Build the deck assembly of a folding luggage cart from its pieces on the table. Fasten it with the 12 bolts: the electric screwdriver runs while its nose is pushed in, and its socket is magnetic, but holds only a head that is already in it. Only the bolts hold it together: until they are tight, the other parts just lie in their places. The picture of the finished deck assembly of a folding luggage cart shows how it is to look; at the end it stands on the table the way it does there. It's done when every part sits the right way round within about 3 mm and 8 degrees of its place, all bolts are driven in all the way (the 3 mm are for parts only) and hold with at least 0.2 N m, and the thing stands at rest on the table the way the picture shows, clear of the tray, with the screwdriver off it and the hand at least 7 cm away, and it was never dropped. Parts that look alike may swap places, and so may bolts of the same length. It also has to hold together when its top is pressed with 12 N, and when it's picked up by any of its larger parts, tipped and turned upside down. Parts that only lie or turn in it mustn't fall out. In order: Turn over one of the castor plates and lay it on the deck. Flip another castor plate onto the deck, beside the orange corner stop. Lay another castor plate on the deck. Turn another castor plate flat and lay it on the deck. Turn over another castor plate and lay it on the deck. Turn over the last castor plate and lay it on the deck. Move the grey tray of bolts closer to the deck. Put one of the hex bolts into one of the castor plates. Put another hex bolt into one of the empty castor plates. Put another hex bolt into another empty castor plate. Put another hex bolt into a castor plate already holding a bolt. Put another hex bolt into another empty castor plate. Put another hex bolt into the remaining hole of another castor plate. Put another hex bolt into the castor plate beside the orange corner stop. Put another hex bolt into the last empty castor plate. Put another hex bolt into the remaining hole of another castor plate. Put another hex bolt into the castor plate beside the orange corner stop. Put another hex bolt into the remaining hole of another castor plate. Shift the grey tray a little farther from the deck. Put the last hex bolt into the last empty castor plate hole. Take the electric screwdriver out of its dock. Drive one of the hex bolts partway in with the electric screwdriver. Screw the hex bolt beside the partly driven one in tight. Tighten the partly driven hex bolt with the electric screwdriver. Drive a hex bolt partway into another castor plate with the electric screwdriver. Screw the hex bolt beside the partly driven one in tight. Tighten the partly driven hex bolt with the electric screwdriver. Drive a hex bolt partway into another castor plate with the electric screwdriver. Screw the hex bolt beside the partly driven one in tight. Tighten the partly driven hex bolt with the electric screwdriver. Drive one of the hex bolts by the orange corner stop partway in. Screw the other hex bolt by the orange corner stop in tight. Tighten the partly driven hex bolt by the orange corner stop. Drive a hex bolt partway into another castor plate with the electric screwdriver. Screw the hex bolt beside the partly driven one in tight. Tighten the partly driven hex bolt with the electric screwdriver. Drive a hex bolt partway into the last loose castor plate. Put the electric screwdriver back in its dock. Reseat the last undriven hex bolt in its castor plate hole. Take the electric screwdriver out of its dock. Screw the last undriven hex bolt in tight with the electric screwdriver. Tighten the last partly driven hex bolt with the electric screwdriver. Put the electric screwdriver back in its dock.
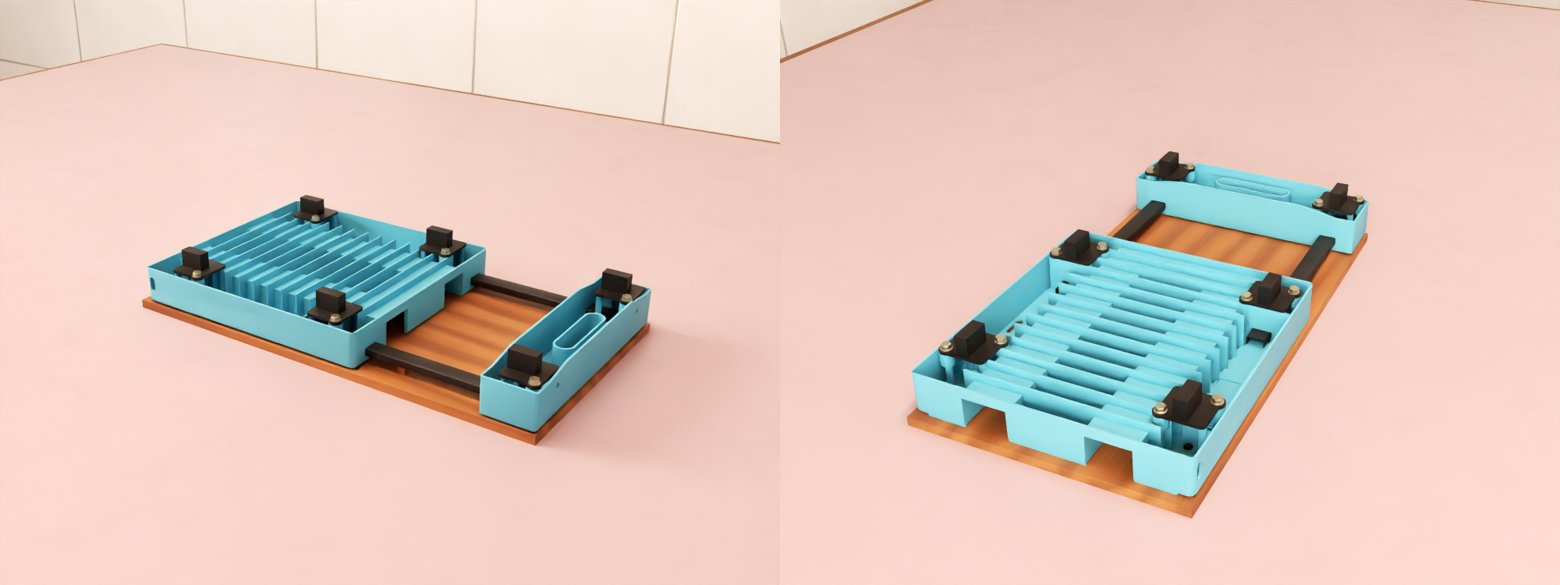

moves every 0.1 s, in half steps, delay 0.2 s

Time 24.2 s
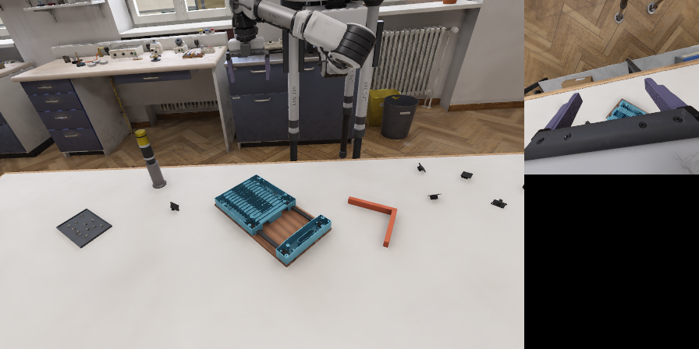C536 R483573491500600500600500495110e555542443

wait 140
R500494500
R500482500e500482500
R500468500e500466500
R500456500e500452500
R500446500e500444500
R500438500e498436499
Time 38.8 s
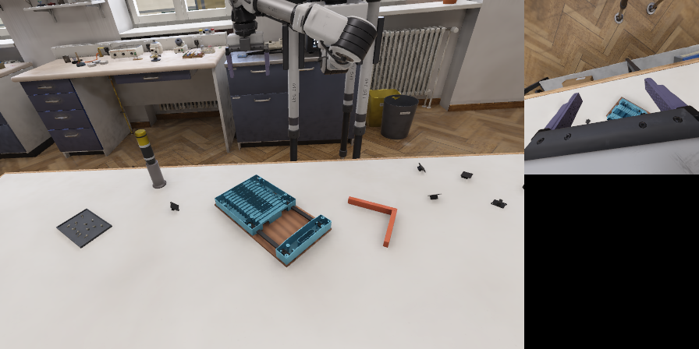C536 R483567491500600500600500495110e555536443

R500434500e500432497
R500434500e500430494
R500436500e496432492
R500444500e496438489
R500454500e496446486
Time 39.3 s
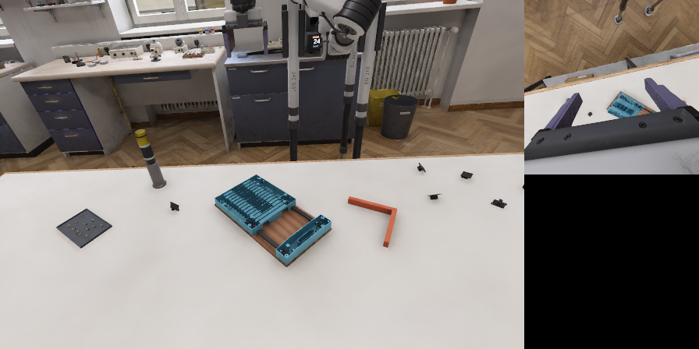C536 R483550491500600500600500495110e555520445

R500468500e496458486
R500482500e496474486
hold
hold
hold
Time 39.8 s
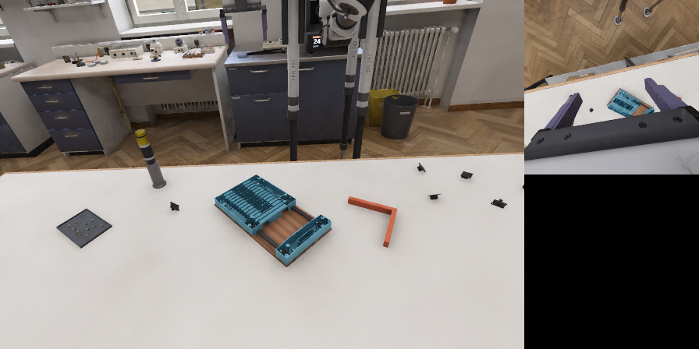C536 R483542491500600500600500495110e555511443

hold
hold
hold
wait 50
R507504498500500500460
R518510494500500500460
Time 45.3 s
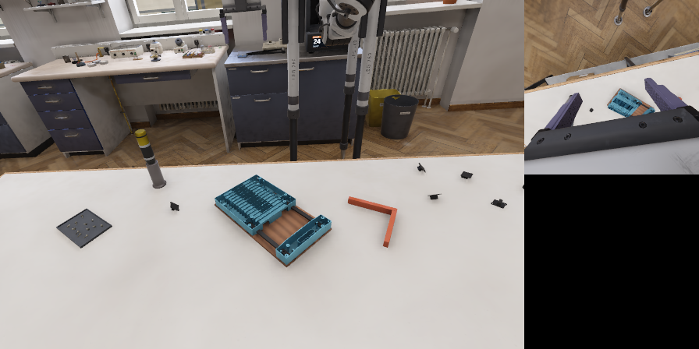C536 R483542491500600500600500495110e555512444

R534518487500500500460
R553528477e572508495
R571536468500498500460e598506501
R583540460498494496464e608514505
R584544453498490493500e614504517
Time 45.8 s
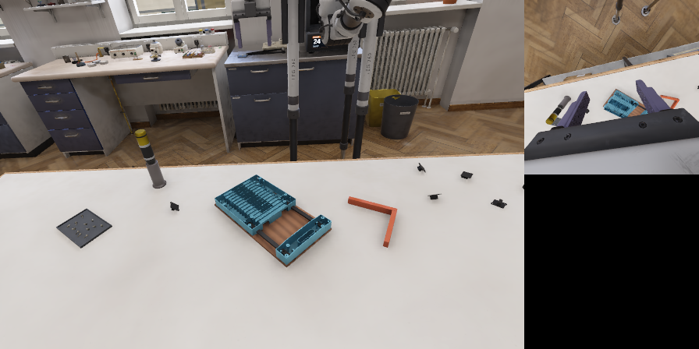C536 R494548486500600500600500495067e569514442

R583546444498484490500
R580544439497480487500e593512520
R575544435496476486500e584496531
R572544433492474485500e577478541
R571542431492474485500
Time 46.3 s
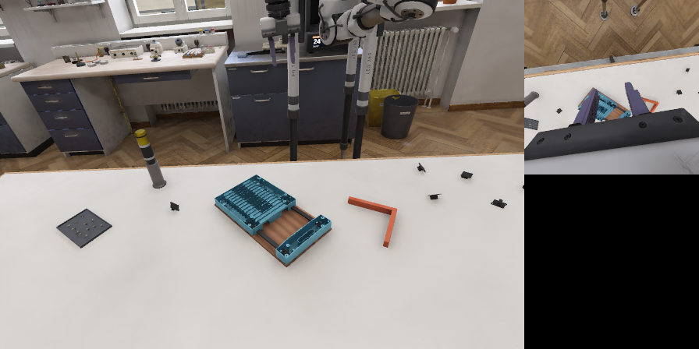C536 R516560471509600498599491511046e596516448

R569540427492472485500
R567542423490472484500
R566544425487472484500
R566544427487472484500
R568544429486470486500
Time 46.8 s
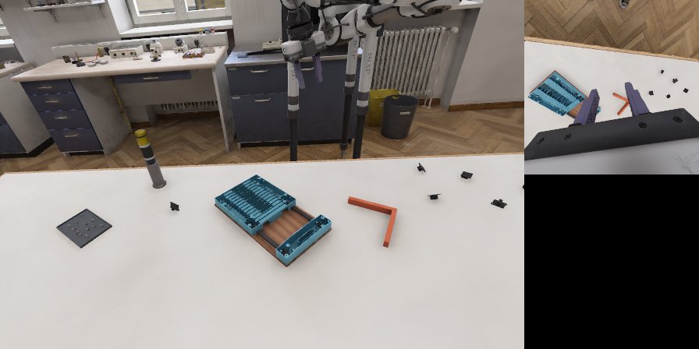C536 R534572452524597494591480536046e610517455

R568546432484470484500
R573548438483470483500
R579548446482470485500
R586550457479470485500
R590552471479470485500
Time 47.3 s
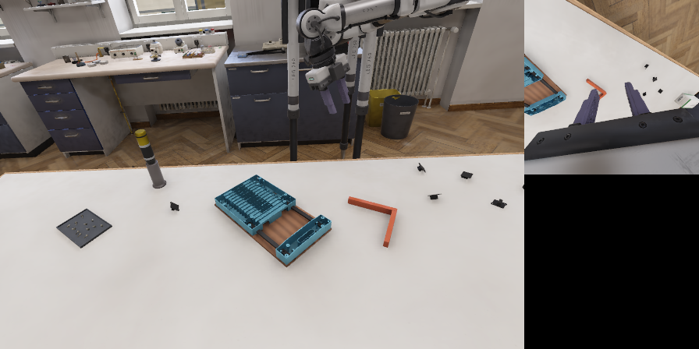C536 R553584436539591490574475562046e618518460

R591554485479472485500
R591556498479472485500
R590556510477474486500
R590556520479476488500
R589554528481480489500
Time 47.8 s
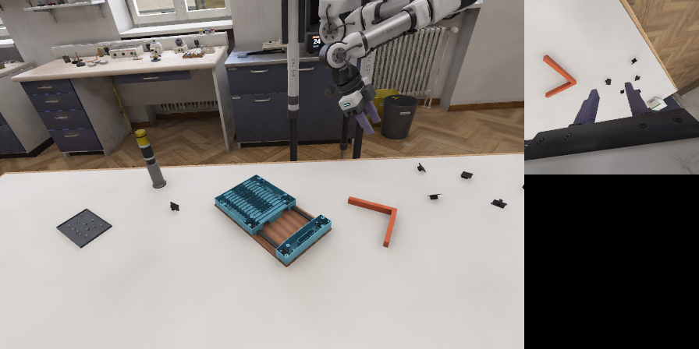C536 R578599432554583486551480583046e626520468

R588554532481480489500
R586556531482482490500
R585558529482482490500e536530538
R578558526484484492500
R568558515485486493500
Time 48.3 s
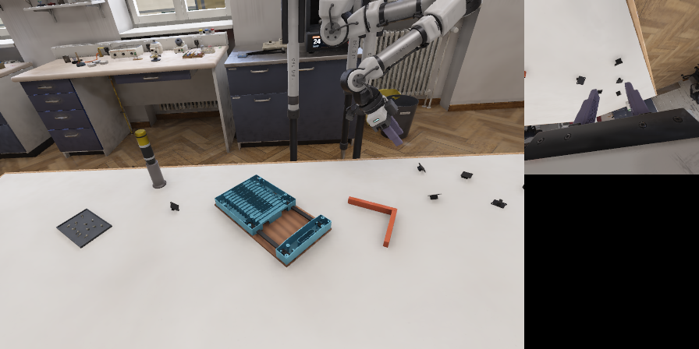C536 R601614440565574483534492594046e636525478

R553550505487490494500
R534536500493494496500
R518522497496496499500
hold
hold
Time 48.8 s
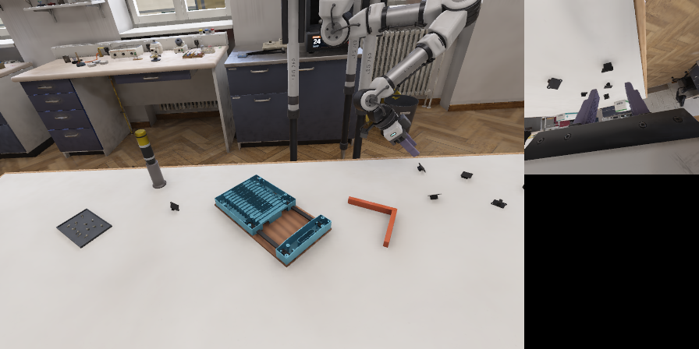C536 R613625442569570482526500597046e640532481

hold
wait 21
R502502501
R507504498
R512510495
R521520491500498500500
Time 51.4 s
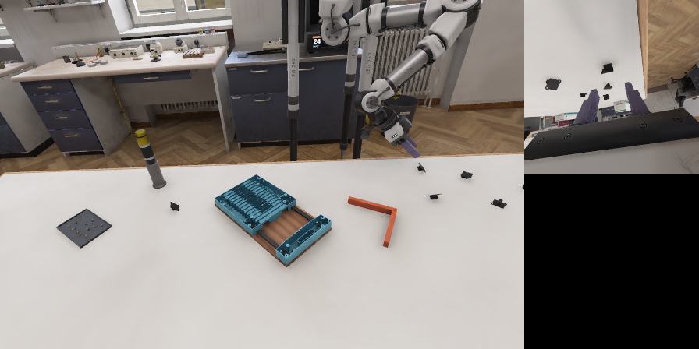C536 R614626442569570482525500597046e640532482

R525530489501496498500
R522538490501496498500
R515542492e503532497
R509538495
R503530500
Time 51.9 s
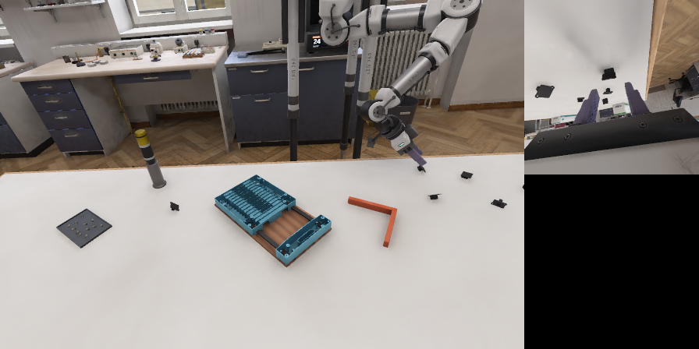C536 R619634439570569484523499597046e640537481

R500520500
R500514500
hold
hold
R500498500500500500460
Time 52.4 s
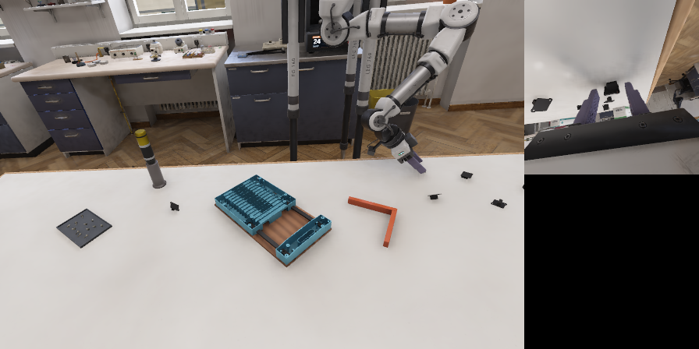C536 R620639439570569484523499597046e640541480

R500500500500498500460
R500500500500498500460
hold
hold
R500500500500502500468
hold
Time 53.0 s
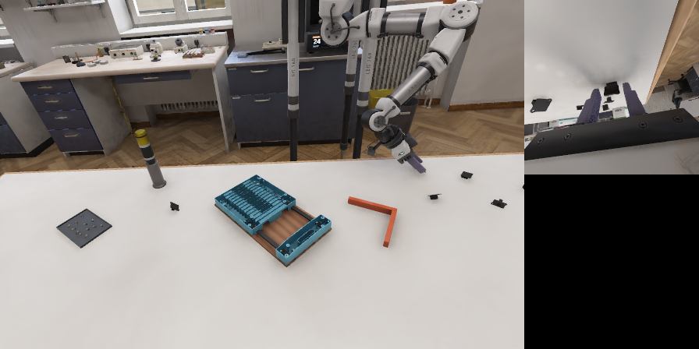C536 R620639439570569484522499598026e640541480

hold
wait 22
R500498500
R499490502
R494478500502500501500
R478468498509500508500
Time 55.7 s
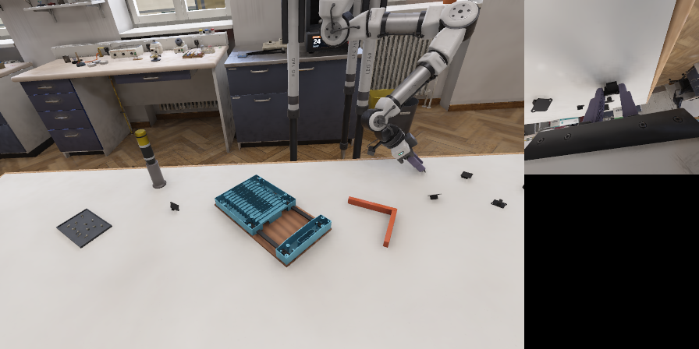C536 R620638439570569484523499597026e640540480

R461466494520504517500
R442474491534508528500e499476502
R428482489545512540500
R421490489548514548500
R418494486549516551500
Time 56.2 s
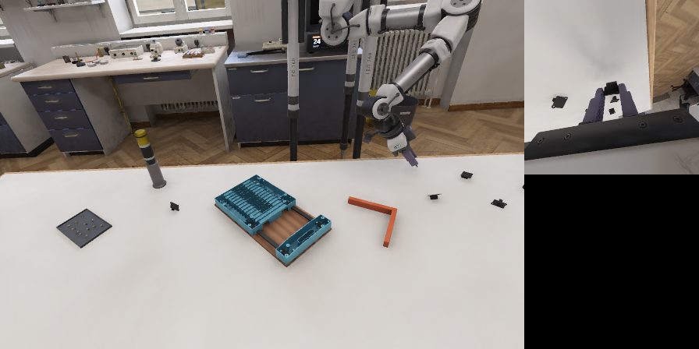C536 R608631437555584498530482594026e640534480

R415500486547516553500e493536484
R412502486544516553500
R411506488542518556500
R410506490539518556500
R408510488538516558500
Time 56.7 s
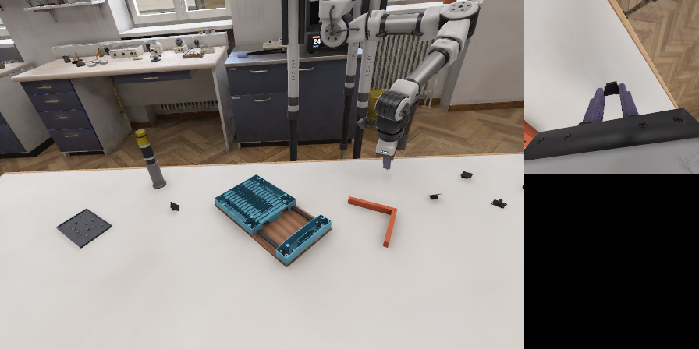C536 R585631434513594531556467576026e637543475

R407512487535516558500
R409514487532514558500
R414514488528512557500
R424514488523510550500
R434514492519508542500
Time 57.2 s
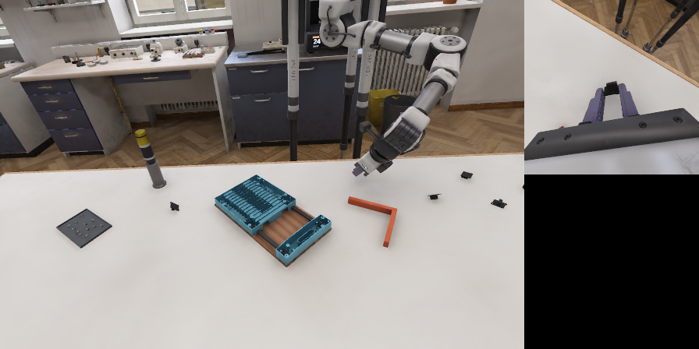C536 R561634431473576560580483557026e627564466

R447514495516504534500
R460514495511502527500
R478516498506502515500
R493516499
R500514500
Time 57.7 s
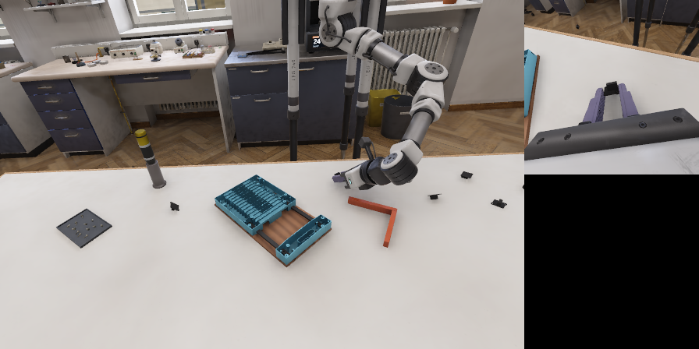C536 R549638429457557570585500553026e618577462

R501510498
hold
R500502500
hold
hold
hold
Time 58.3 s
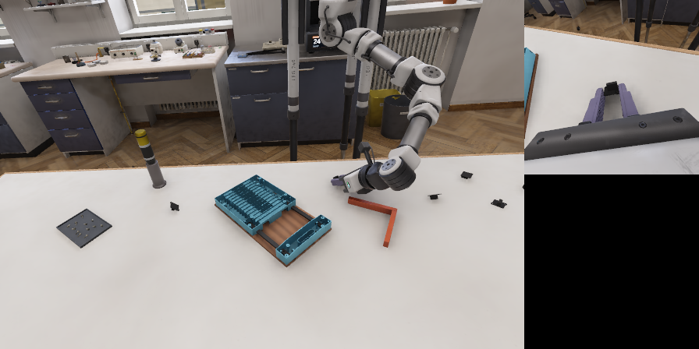C536 R549640429457557570585500552026e617578462

hold
hold
R500500500500500500520
hold
hold
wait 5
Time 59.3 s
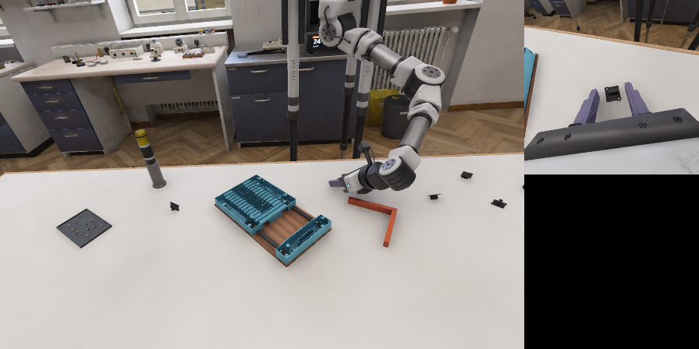C536 R549640429457557570585500552046e617578462

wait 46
R500496500
R500486500
R501474498500498497476
R501460498500496494500
R500458500499490483500
R500470500495476465500
R502486501494466451500
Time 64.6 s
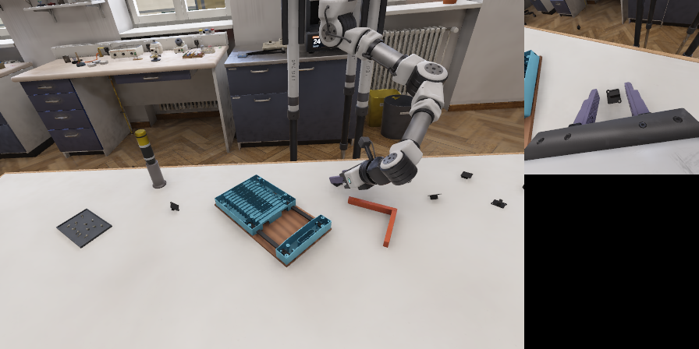C536 R549633429458559569584497554032e620573463

R502494501492460447500
R500496500491456448500
R500498500489452451500
R500500500487450453500
R502500501486448454500
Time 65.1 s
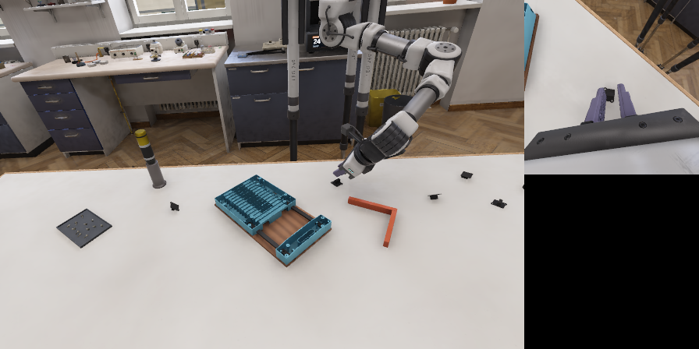C536 R549630429468580551553470579022e626558464

R502500501485448459500
R500500500481446463500
R500502500480444465500
R500502500477442468500
R500502500476444472500
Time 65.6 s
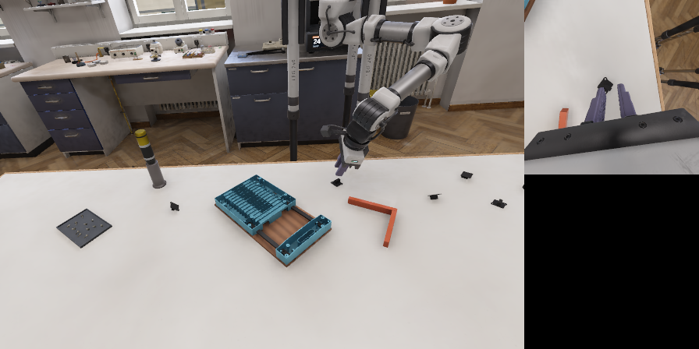C536 R549630429484595526498473596022e627541463

R500500500477448478500
R503500500480456483500
R501500498486470488500
R500502500492482494500
hold
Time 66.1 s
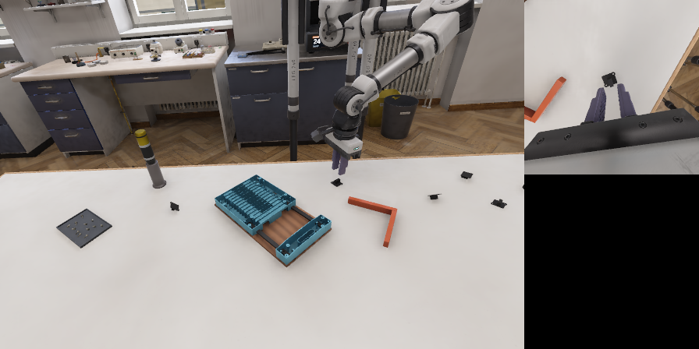C536 R549631429498600503452497588022e623531461

hold
hold
hold
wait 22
R500506500
R500514500
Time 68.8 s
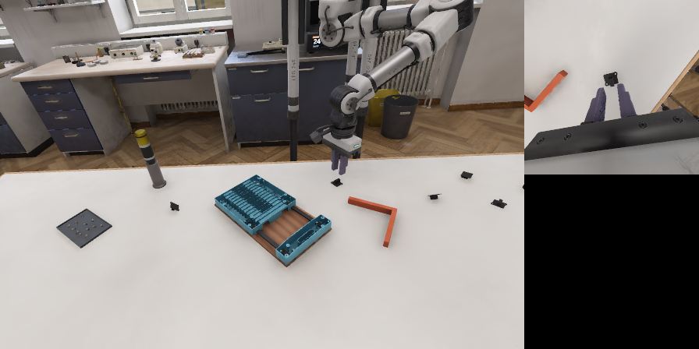C536 R549631429500600500447500585022e623530461

R500528500500498500500
R500536500
R500536500
R500530500
R500522500
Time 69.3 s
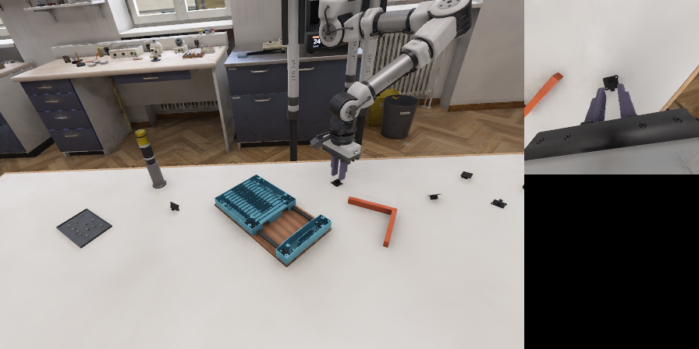C536 R549638429500600501447499585022e622535459

R500514500
hold
R500502500
R500500500500500500478
hold
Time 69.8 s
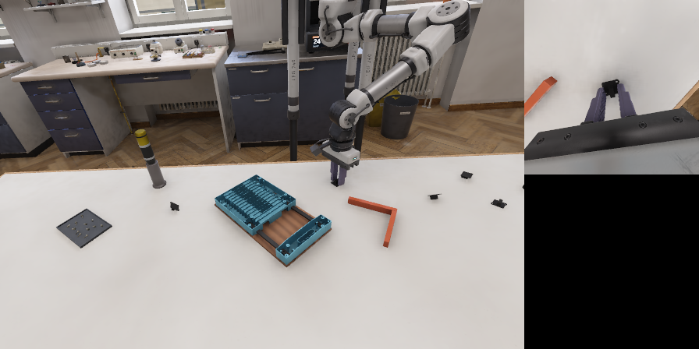C536 R549641429500600500447500585022e621537459

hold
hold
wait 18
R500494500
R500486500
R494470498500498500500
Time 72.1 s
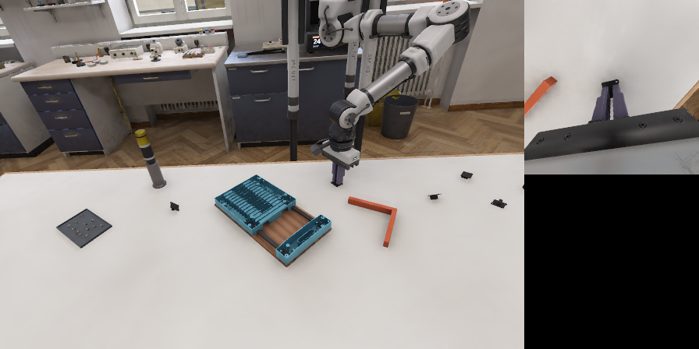C536 R549641429500600501447500585007e621537459

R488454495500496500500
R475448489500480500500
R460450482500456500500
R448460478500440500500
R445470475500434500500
